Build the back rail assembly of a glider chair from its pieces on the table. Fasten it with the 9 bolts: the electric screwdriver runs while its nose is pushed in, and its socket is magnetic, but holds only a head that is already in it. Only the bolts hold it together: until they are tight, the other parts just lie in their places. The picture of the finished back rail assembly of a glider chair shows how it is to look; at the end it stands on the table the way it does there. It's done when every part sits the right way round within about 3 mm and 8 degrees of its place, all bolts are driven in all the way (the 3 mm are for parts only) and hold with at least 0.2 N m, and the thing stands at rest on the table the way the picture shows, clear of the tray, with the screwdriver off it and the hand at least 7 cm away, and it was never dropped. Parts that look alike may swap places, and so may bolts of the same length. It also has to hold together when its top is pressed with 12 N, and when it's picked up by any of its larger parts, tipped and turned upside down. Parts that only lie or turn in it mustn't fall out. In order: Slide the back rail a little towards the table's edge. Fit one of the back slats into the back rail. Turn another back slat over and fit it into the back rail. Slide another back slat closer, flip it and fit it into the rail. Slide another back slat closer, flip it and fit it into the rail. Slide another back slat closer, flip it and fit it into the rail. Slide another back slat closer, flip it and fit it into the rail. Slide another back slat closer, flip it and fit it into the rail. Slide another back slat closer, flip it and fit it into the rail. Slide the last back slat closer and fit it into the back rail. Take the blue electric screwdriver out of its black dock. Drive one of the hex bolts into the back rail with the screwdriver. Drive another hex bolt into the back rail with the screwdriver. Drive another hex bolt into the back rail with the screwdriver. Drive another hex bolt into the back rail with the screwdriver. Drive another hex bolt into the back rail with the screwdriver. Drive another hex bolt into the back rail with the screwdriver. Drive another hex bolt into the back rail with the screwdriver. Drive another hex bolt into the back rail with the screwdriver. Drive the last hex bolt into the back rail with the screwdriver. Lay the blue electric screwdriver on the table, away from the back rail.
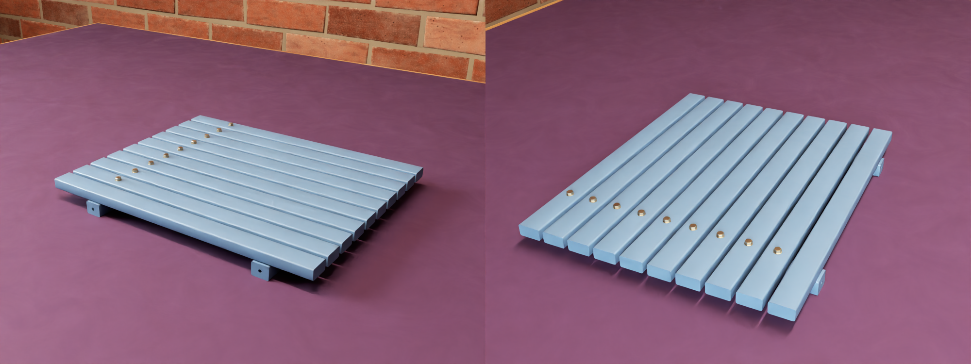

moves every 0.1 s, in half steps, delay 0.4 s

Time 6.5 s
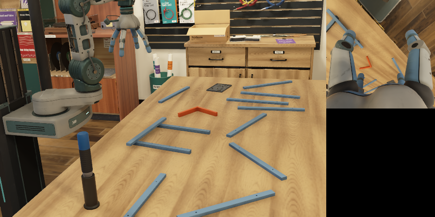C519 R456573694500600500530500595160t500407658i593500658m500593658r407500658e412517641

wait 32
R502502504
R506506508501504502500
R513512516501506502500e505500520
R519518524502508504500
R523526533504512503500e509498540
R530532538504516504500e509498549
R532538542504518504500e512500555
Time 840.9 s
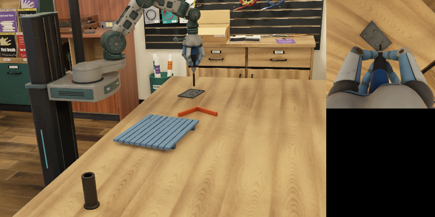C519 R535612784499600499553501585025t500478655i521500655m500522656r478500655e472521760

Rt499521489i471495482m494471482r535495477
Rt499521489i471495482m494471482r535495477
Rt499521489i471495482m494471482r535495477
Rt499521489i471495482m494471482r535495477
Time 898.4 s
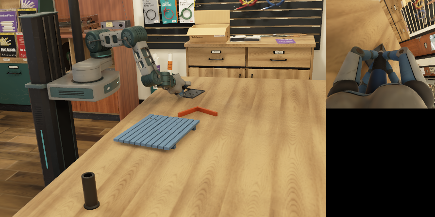C519 R516640764535539585593473474024t500478655i520500655m500521655r478500655e461562713

R498498501480476452500t499518491i472502483m494467479r535502476
R500500500481478456500t499518491i472502483m494467479r535502477e502502499
R500500500483482461500t499518490i472502483m494467479r535502476e504498499
R500498500486484469500t499518490i472502483m494467479r535502476
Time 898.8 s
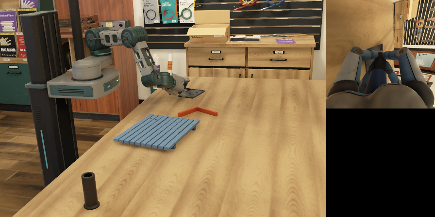C519 R516641763536539585579440494024t500478656i520500655m500521655r478500655e461562713

R500498500488488475500t499518491i472502483m494467479r535502477
R502492499490492482500t499518491i472502483m494467479r535502477
R503488497493494492500t499518491i472502483m494467479r535502477
R505482496492496496500t499518491i472502483m494467479r534502477
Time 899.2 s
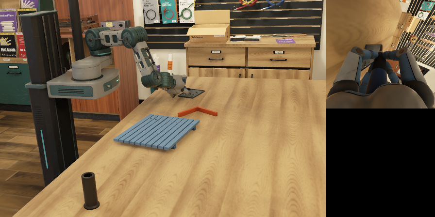C519 R516641764536539585555418514024t500478656i521500655m500521655r478500655e461562713

R503476497491498499500t499518491i472502483m494467479r534502477
R504468499488498502500t499518490i472502483m494467479r535502476
R508466499483498506500t499518491i472502483m494467479r535502476
R511462503477498507500t499518490i472502483m494467479r535502476
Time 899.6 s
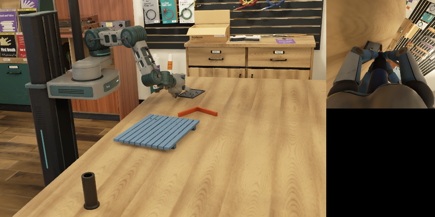C519 R516640763535540585542412524024t500478656i521500655m500521655r478500655e461561714

R512456505473498507500t499518491i472502483m494467479r535502477
R513452506473498507500t499518490i472502482m494467478r535502476
R513454508473496509500t499518490i472502482m494467478r535502476
R511464507479498507500t499518490i472502482m494467478r535502476
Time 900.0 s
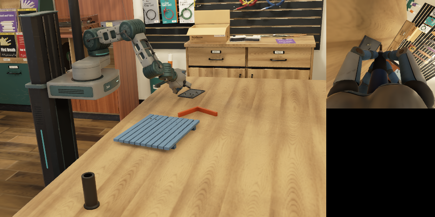C519 R518634763533548581542415532024t500478655i521500655m500521655r478500655e459553717

R510474505484498503500t499518491i472502483m494467479r535502477
R505482503490498501500t499518491i472502483m494467479r535502477
R504488501494500502500t499518490i472502482m494467478r535502476
Rt499518490i472502482m494467478r535502476
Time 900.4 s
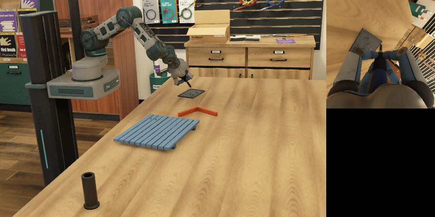C519 R520626764529564571546426549024t500478655i521500655m500521655r478500655e456538727

R500498500t499518490i472502482m494467478r535502476
Rt499518491i472502483m494467479r535502477
Rt499518491i472502483m494467479r535502477
Rt499518490i472502482m494467478r535502476
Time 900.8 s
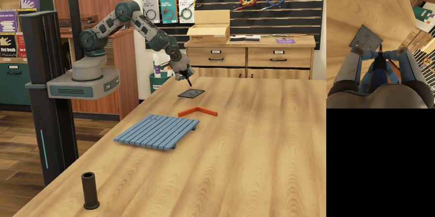C519 R521622765527571566547431555024t500478655i521500655m500521655r478500655e454534732

Rt499518490i472502482m494467478r535502476
Rt499518490i472502482m494467478r535502476
Rt499518491i472502483m494467479r535502477
Rt499518491i472502483m494467479r535502477
Rt499518490i472502482m494467478r535502476
Rt499518490i472502482m494467478r535502476
Rt499518490i472502482m494467478r535502476
Rt499518491i472502483m494467479r535502477
Rt499518491i472502483m494467479r535502477
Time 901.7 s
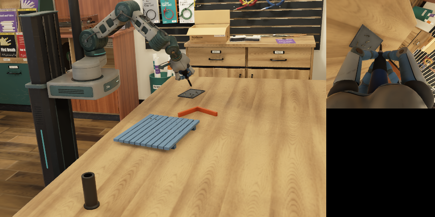C519 R521622765527571565548431555024t500478655i521500655m500521655r478500655e454533732

Rt499518490i472502482m494467478r535502476
Rt499518490i472502482m494467478r535502476
Rt499518490i472502482m494467478r535502476
Rt499518491i472502483m494467479r535502477
Rt499518491i472502483m494467479r535502477
Rt499518490i472502482m494467478r535502476
Rt499518490i472502482m494467478r535502476
Rt499518490i472502482m494467478r535502476
Rt499518491i472502483m494467479r535502477
Rt499518491i472502483m494467479r535502477
Rt499518490i472502482m494467478r535502476
Rt499518490i472502482m494467478r535502476
Rt499518490i472502482m494467478r535502476
Rt499518491i472502483m494467479r535502477
Rt499518491i472502483m494467479r535502477
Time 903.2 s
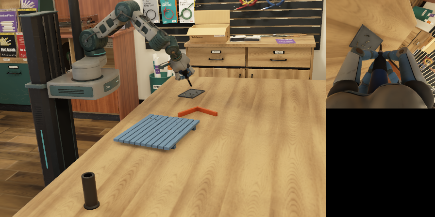C519 R521622765527571565548431555024t500478655i521500655m500521655r478500655e454533732

Rt499518490i472502482m494467478r535502476
Rt499518490i472502482m494467478r535502476
Rt499518490i472502482m494467478r535502476
Rt499518491i472502483m494467479r535502477
Rt499518491i472502483m494467479r535502477
Rt499518490i472502482m494467478r535502476
R498494492497498499500t499518490i472502482m494467478r535502476
R494488483493496498500t499518490i472502482m494467478r535502476
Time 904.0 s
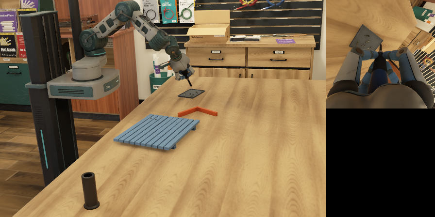C519 R521622765527571565548431555024t500478655i521500655m500521655r478500655e454533732

R491480471489494499500t499518491i472502483m494467479r535502477
R488474462487492498500t499518491i472502483m494467479r535502477
R483468447482490497500t499518490i472502482m494467478r535502476
R477466436478486497500t499518490i472502482m494467478r535502476
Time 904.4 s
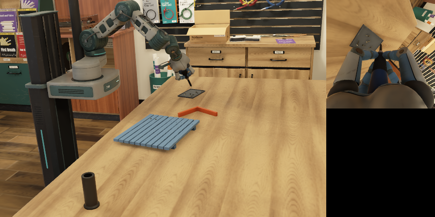C519 R521621764527571565547432556024t500478655i521500655m500521655r478500655e454533732

R476462426474482498500t499518490i472502482m494467478r535502476e472480497
R475460418470480499500t499518490i472502482m494467478r535502476
R473462410468478498500t499518490i472502482m494467478r535502476
R469466405468476500500t499518490i472502482m494467478r535502476
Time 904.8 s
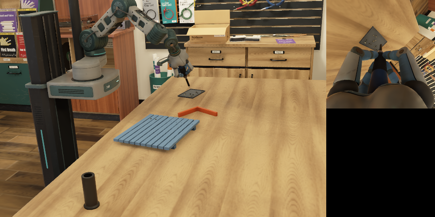C519 R518616754524578558542438566024t500478655i521500655m500521655r478500655e450529732

R469470403467474502500t499518491i472502482m494467479r535502476
R471474402465474503500t499518491i472502482m494467479r535502476
R471478404465472503500t499518491i472502482m494467479r535502476e489484506
R470482402466470505500t499518491i471502483m494467479r535502476
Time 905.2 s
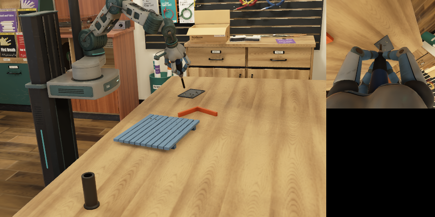C519 R513609736518588543529453583024t500478655i521500655m500521655r478500655e444524731

R472486400467470509500t499518491i471502483m494467479r535502476e499488509
R470490400468470510500t499518491i471502483m494467479r535502476e506490513
R471496402468470510500t499518491i471502482m494467479r535502476
R471502404468470510500t499518491i471502482m494467479r535502476
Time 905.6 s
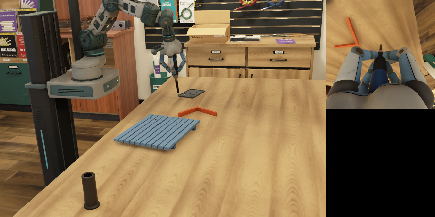C519 R506604715510597524512475596024t500478655i521500655m500521655r478500655e441521731

R472504414470472512500t499518491i471502482m494467479r535502476
R475508424473476513500t499518491i471502482m494467479r535502476
R482512437476480512500t499518491i471502482m494467479r535502476
R485512446480484511500t499518491i471502482m494467479r535502476
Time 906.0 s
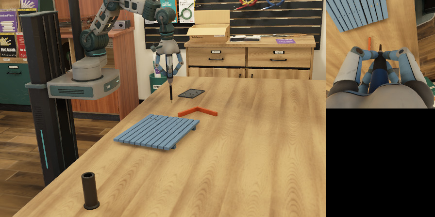C519 R500603694501600504491496600024t500478655i521500656m500521655r478500655e441520732

R486512458486488509500t499518491i471502482m494467479r535502476
R490510470490490507500t499518491i471502482m494467479r535502476
R493508477491492505500t499518491i471502482m494467479r535502476
R495504485493496504500t499518491i471502482m494467479r535502476
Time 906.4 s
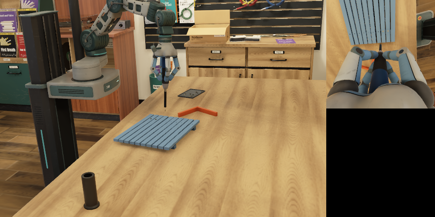C519 R495605678494599487475511596024t500478655i520500656m500521655r478500655e445523732

R496502489497498503500t499518491i471502482m494467479r535502476
R498502492498498501500t499518491i471502482m494467479r535502476
R499500496498498501500t499518491i471502482m494467479r535502476
Rt499518491i471502482m494467479r535502476
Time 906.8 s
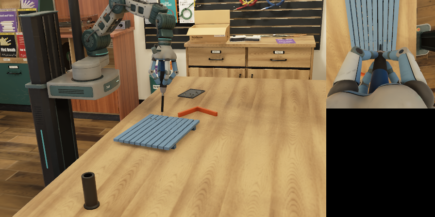C519 R493607672491597479468517593024t500478655i520500656m500521655r478500655e448524731

Rt499518491i471502482m494467479r535502476
Rt499518491i471502482m494467478r535502476
Rt499518491i471502482m494467478r535502476
Rt499518491i471502482m494467478r535502476
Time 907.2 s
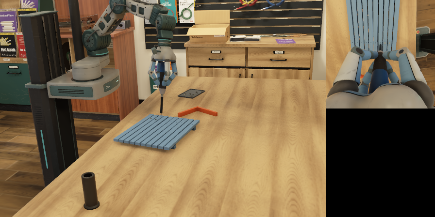C519 R492608671490597478466518592024t500478655i520500656m500521655r478500655e449524731

Rt499518491i471502482m494467479r535502476
Rt499518491i471502482m494467479r535502476
Rt499518491i471502482m494467478r535502476
Rt499518491i471502482m494467478r535502476
Rt499518491i471502482m494467478r535502476
Rt499518491i471502482m494467479r535502476
